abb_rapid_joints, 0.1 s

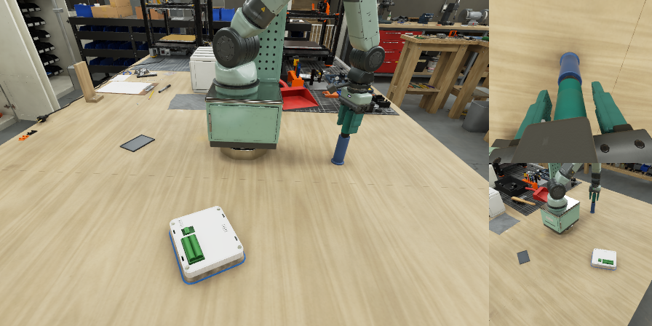R joints -57 37 25 122 -35 27 1, 81 359 153, 0 0 -100, 95 32 0, 58. Camera 887 24 534, -82 -2 -57, -4 100 2
MoveAbsJ [-57.4,37.4,25.4,122.3,-34.7,27.5,0.9], vmax, fine, tool0;
g_MoveTo 57.6;

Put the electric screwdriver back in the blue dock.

MoveAbsJ [-57.1,36.9,25.9,122.4,-34.4,28.0,0.6], vmax, fine, tool0;
